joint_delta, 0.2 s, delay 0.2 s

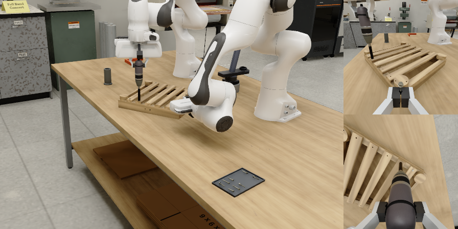R joints 30 23 9 105 -4 53 -25, 565 36 219, 0 0 -100, 91 -40 0, 35. L joints -31 33 13 133 64 89 16, 462 272 120, -9 -100 0, -100 9 1, 2. Camera 1286 1488 658, -49 -79 -38, -86 52 3

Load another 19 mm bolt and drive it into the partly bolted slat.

R496494504499500508480465 L500500500500500500500498
